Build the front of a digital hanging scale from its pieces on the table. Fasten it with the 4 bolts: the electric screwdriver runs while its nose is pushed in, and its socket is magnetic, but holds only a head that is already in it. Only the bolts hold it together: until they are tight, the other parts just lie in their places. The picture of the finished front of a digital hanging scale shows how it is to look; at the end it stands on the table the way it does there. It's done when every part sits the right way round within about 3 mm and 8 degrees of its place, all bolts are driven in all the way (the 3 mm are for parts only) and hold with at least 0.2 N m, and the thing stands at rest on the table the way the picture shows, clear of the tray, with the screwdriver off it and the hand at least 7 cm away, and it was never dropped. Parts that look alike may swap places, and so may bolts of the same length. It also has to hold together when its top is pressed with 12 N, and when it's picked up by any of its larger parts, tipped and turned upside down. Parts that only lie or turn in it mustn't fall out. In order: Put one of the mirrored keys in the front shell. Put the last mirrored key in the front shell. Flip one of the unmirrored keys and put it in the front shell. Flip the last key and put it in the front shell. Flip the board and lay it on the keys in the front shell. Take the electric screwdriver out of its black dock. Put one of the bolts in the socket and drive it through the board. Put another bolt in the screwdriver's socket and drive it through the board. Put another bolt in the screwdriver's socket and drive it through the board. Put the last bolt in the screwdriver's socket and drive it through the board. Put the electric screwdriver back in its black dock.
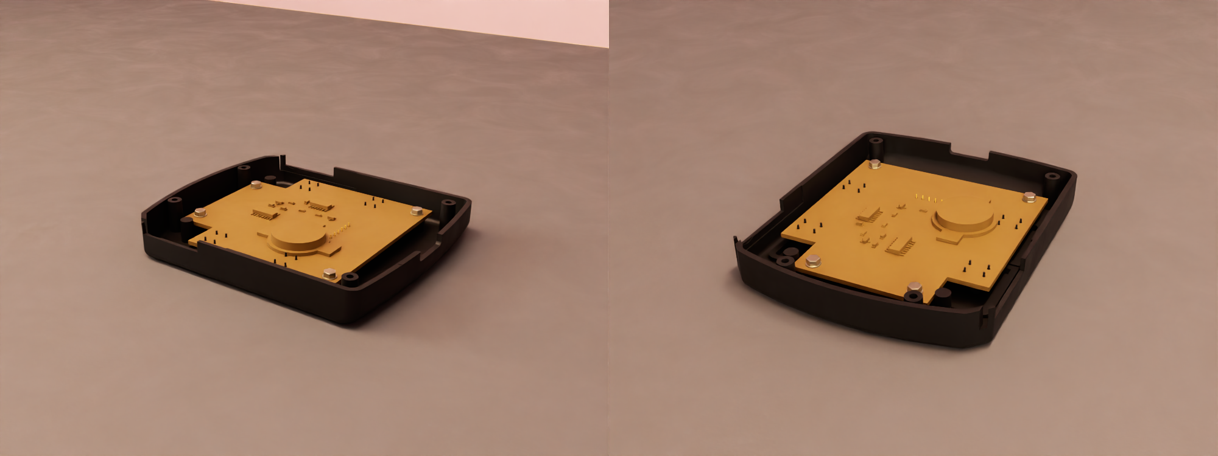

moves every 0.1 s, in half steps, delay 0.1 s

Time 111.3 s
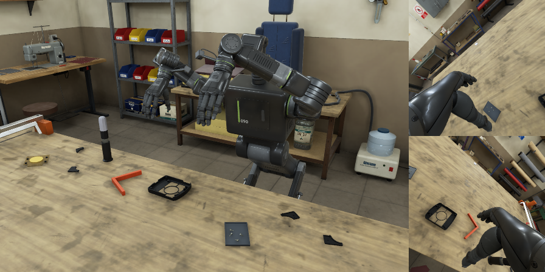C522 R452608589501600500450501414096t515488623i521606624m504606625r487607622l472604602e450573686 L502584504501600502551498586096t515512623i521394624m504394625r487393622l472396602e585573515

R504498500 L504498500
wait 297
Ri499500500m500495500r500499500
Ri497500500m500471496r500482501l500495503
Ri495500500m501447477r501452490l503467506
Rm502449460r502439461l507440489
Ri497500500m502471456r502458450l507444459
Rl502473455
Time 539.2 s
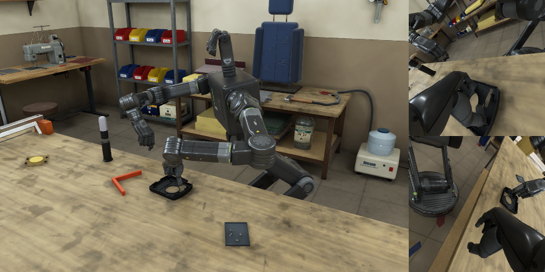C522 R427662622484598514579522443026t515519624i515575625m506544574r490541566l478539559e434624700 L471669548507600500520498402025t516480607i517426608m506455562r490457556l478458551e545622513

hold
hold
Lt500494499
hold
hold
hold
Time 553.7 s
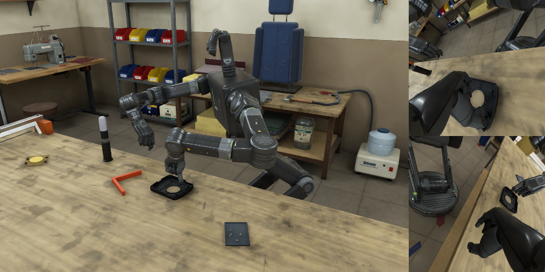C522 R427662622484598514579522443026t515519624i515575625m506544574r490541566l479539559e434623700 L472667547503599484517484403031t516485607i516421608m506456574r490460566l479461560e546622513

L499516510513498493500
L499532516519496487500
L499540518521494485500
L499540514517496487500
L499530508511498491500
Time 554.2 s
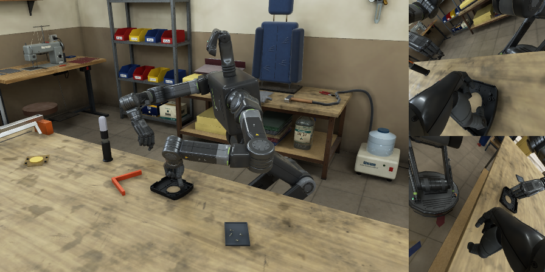C522 R427662622484598514579522443026t515519624i515575625m506544574r490541566l479539559e434623700 L472673550510599495519493402031t516485607i516421608m506456574r490460566l479461560e544627514

L502522504
L502514502502500500500
hold
hold
hold
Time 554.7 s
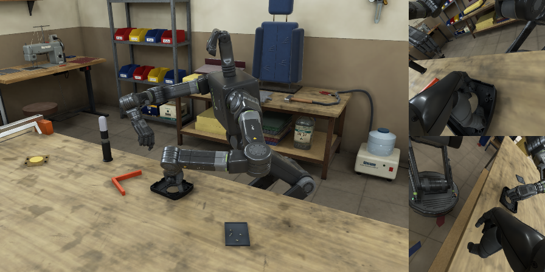C522 R427662622484598514579522443026t515519624i515575625m506544574r490541566l479539559e434623700 L472678550514599501519498402031t516485607i516421608m506456574r490460566l479461560e543630515

Lt500497499i500503499
Lt501496499i501505499
Lt501496499
Lt500499500i500501500
Lt500497499i500503499m500500498r500500498l500500498
Lt500495499i500504499m500500497r500500497
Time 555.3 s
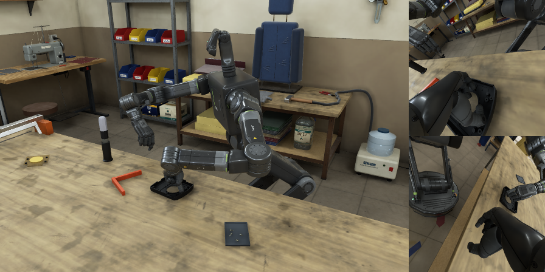C522 R427662622484598514579522443026t515519624i515575625m506544574r490541566l479539559e434623700 L472678550514599501519498402025t516481606i517426608m506456574r490460566l479461560e543630515

Lm500500497r500500497l501500497
Lm500500497r500500497
Li501505499m500500497r500500497l501500497
Lm500500497r500500497
Lm500500497r500500497l500500498
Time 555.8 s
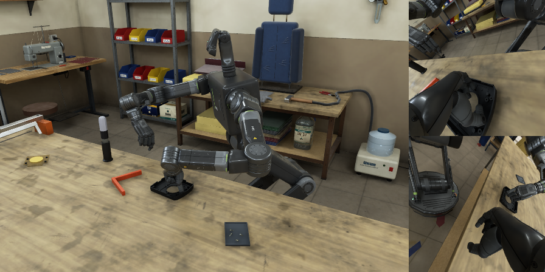C522 R427662622484598514579522443026t515519624i515575625m506544574r490541566l479539559e434623700 L472678550514599501519498402025t516480607i516426608m506456570r490460562l480461556e543630515

Lm500500497r500499497l500500498
Lm500500497l500500498
Lm500500497r500499498l500499498
hold
Lm500499498r499499498l500499499
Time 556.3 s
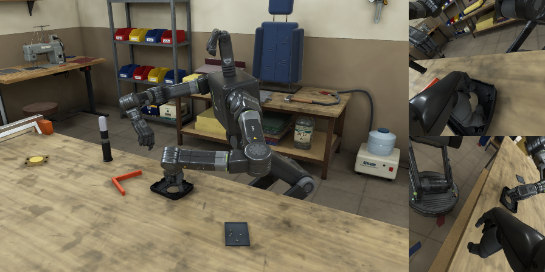C522 R427662622484598514579522443026t515519624i515575625m506544574r490541566l479539559e434623700 L472678550514599501519498402025t516480607i517426608m506456565r490459558l479461553e543630515

Ll500499499
Lr500499499
Lr500499499l500499499
hold
L500496502
L500490502
L502480502
L502468502
